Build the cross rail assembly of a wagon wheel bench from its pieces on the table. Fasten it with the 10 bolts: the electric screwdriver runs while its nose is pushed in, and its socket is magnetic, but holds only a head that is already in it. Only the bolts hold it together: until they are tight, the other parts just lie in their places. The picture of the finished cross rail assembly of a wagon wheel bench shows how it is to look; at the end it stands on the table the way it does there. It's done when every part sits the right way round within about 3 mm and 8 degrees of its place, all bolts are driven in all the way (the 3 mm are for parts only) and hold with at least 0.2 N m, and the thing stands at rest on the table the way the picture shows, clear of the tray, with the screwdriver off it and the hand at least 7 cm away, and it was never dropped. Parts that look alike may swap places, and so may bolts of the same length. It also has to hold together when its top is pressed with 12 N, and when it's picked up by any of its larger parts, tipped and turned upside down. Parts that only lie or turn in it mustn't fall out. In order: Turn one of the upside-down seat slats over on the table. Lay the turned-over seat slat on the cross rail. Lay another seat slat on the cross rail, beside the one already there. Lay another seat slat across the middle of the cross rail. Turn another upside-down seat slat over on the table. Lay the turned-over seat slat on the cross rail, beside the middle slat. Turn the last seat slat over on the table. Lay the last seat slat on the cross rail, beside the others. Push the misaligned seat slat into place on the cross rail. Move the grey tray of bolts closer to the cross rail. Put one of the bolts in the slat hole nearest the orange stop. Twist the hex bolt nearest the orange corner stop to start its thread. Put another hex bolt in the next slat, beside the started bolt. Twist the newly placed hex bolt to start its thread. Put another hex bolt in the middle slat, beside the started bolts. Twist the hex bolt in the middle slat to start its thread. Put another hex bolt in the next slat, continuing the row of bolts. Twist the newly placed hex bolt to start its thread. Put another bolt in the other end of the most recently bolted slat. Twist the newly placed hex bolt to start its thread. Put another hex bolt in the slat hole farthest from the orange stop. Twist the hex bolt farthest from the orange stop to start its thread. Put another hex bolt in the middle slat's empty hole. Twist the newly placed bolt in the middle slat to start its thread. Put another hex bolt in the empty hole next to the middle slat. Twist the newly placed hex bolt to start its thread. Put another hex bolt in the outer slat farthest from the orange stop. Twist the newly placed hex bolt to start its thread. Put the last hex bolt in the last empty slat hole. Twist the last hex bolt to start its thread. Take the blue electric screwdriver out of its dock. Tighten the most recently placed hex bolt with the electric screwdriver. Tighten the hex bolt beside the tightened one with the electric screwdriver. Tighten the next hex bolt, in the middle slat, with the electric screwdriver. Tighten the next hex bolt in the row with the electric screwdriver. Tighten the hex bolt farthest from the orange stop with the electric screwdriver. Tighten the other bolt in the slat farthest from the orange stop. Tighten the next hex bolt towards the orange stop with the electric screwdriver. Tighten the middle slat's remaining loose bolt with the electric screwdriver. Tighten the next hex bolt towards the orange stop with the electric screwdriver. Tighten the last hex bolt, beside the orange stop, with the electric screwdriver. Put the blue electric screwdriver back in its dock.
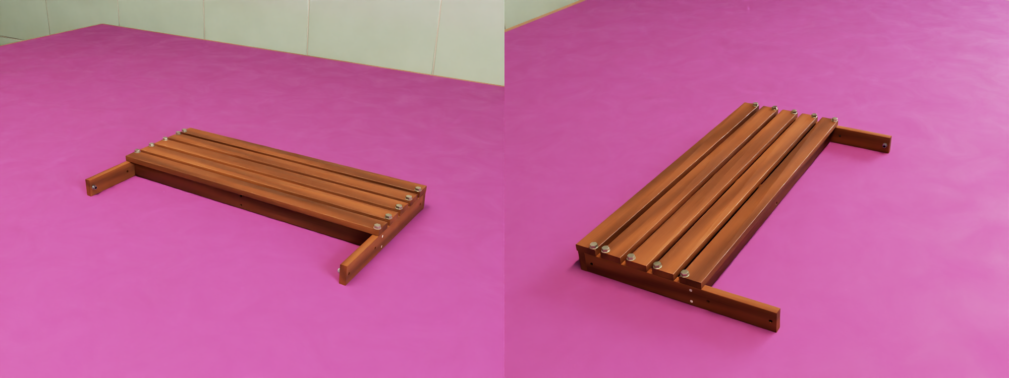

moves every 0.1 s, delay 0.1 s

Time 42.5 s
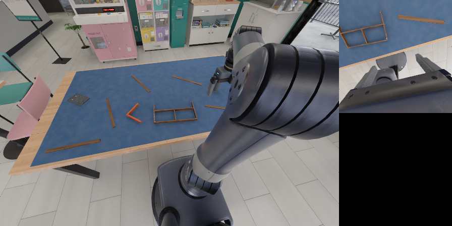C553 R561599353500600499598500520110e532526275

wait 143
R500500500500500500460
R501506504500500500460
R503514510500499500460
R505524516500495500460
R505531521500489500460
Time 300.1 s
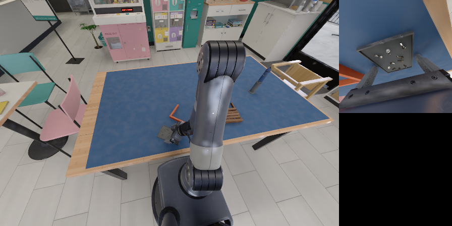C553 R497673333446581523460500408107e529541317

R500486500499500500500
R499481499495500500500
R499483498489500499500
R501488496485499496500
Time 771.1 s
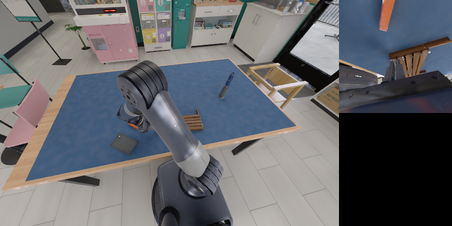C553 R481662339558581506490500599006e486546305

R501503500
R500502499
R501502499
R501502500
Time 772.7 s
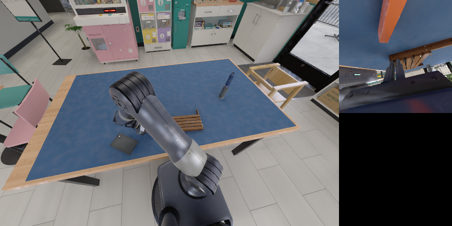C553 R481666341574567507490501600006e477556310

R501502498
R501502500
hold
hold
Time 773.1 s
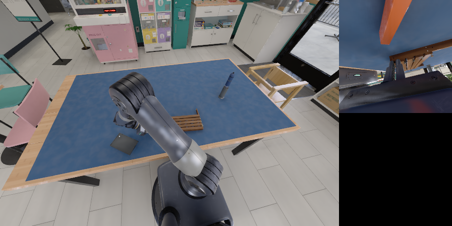C553 R481667341574567507490501600006e477557310

hold
hold
hold
hold
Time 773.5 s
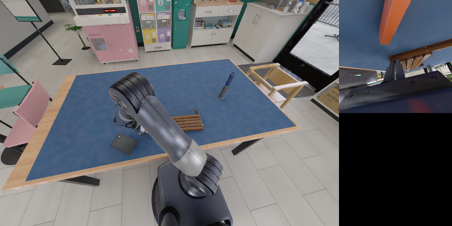C553 R481667341574567507490501600006e477557310

hold
hold
hold
hold
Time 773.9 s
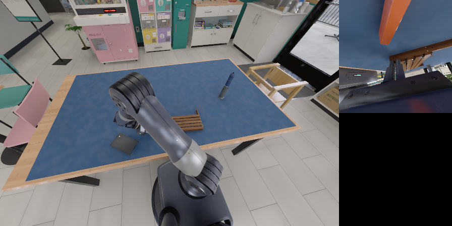C553 R481667341574567507490501600006e477557310

R501500500500500501505
hold
hold
hold
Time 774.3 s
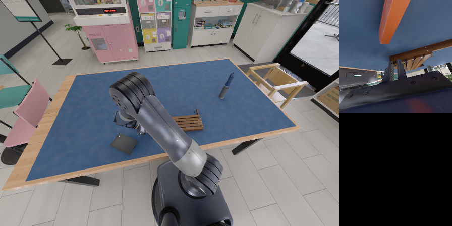C553 R481667341573568507490501600011e477557310

hold
hold
R501499499
R501496499500500502500
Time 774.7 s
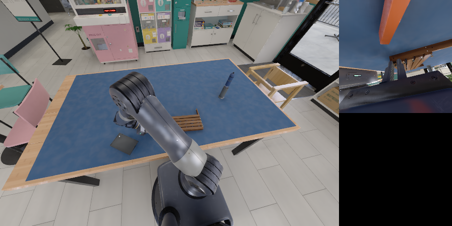C553 R481667341573568507490501600011e477557310

R501494500500500506500
R502495500499500512500
R502497500498500516500
R502497500498500518500
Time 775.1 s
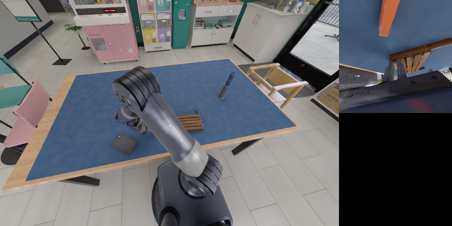C553 R481665341561579506490501600011e484549309

R502498500499500520500
R502498500499500523500
R501497500498500524500
R501496500498500522500
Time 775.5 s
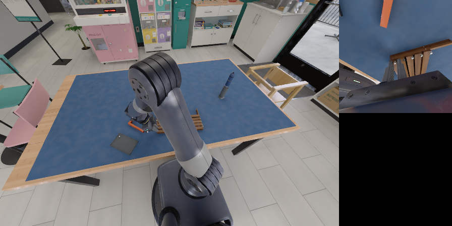C553 R481664341533594503490500599011e498540305

R502496501498500520500
R502496501498500519500
R501496500498497517500
R501497500499487511500
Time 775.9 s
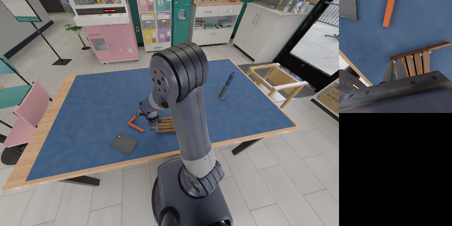C553 R481662339504600500488501599011e509534301

R500499500499476504500
R500501499500464501500
R501501500500456500500
R501500500500453500500
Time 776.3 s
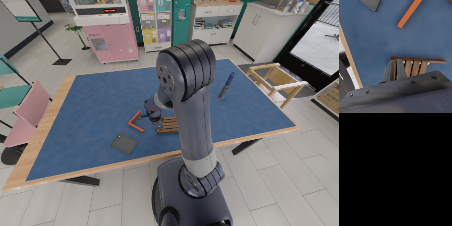C553 R481662339500600499441501581011e510533301

R501500500500452500500
R501501499501452500500
R501501499501452500500
R501501500500452500500
